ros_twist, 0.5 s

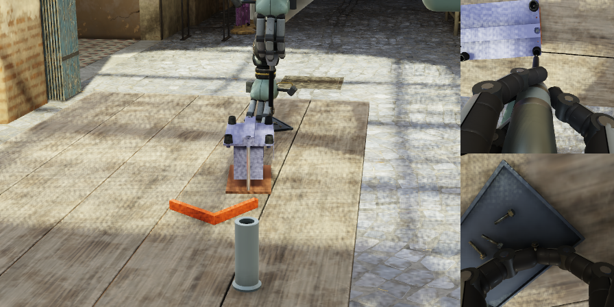R 516 -443 4, 1 3 -100, 17 98 3, 0, tips 0 -8 128, 23 94 136, 0 5 130, -23 90 139. L 443 -78 284, 1 2 -100, 0 -100 -2, 24, tips 0 18 144, 23 1 145, 0 -24 146, -23 3 143. Camera 193 1647 568, 19 -94 -29, -98 -20 -1

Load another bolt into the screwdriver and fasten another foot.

right_twist: {linear: {x: 0.000, y: 0.000, z: 0.000}, angular: {x: 0.00, y: 0.00, z: 0.00}}
right_gripper: {position: 0.000}
right_thumb: {thumb_x: 0.000, thumb_y: 0.000, thumb_z: 0.000}
right_index: {index_x: 0.000, index_y: 0.000, index_z: 0.000}
right_middle: {middle_x: 0.000, middle_y: 0.000, middle_z: 0.000}
right_ring: {ring_x: 0.000, ring_y: 0.000, ring_z: 0.000}
left_twist: {linear: {x: 0.007, y: 0.001, z: -0.015}, angular: {x: 0.00, y: 0.00, z: 0.00}}
left_gripper: {position: 0.010}
left_thumb: {thumb_x: 0.000, thumb_y: 0.000, thumb_z: 0.000}
left_index: {index_x: 0.000, index_y: 0.000, index_z: 0.000}
left_middle: {middle_x: 0.000, middle_y: 0.000, middle_z: 0.000}
left_ring: {ring_x: 0.000, ring_y: 0.000, ring_z: 0.000}
